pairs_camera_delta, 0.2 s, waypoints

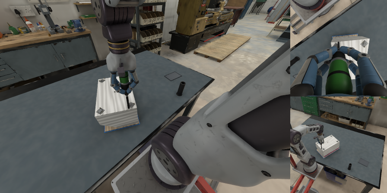R -80 -36 407, -3 70 72, -98 12 -15, 5, tips 18 -10 145, 18 11 145, -18 12 145, -18 -12 145. Base. Camera 570, 0 -70 -72

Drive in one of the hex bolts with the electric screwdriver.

position x=+0 y=+3 z=+3 grip=-5 thumb thumb_x=-4 thumb_y=+24 thumb_z=-14 index index_x=+5 index_y=-36 index_z=-24 middle middle_x=+5 middle_y=-39 middle_z=-28 ring ring_x=+5 ring_y=+39 ring_z=-28 | base forward=+0 left=+0 turn_left=+0.0
